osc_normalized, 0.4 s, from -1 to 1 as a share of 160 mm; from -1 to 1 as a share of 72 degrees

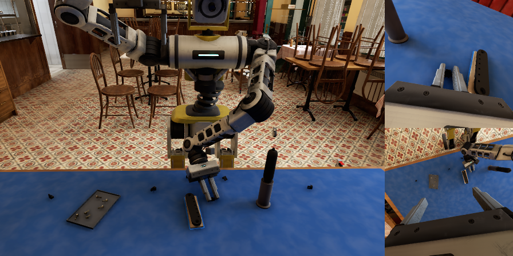R 347 -206 516, 0 0 -100, 0 100 0, 110. L 390 5 15, 80 30 -52, 35 -94 0, 19. Base. Camera 1024 -97 588, -90 4 -44, 4 100 2

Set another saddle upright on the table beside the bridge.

[0.000, 0.000, 0.000, 0.000, 0.000, 0.000, -1.00, -0.001, 0.000, 0.114, 0.000, 0.000, 0.000, 0.28, 0.000, 0.000, 0.000]
